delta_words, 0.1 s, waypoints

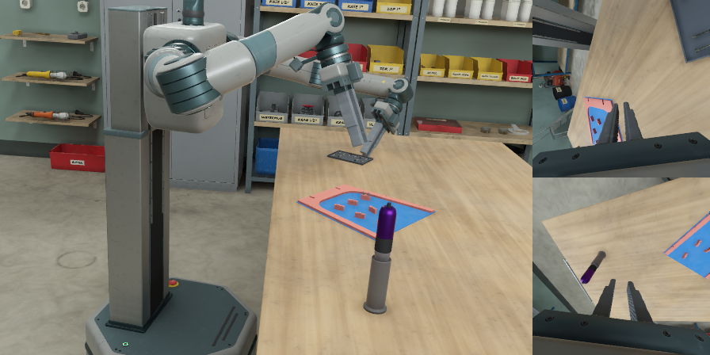R 220 320 1212, 36 90 -22, 40 6 91, 27. L 369 542 1889, -47 75 -46, 52 66 54, 12. Base. Camera 632, 2 33 94, 100 -6 0

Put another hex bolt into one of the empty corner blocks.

R right 0 tipaway 0 L right 5 away 136 tipaway 23 ccw 46 tipleft 28 B500500500
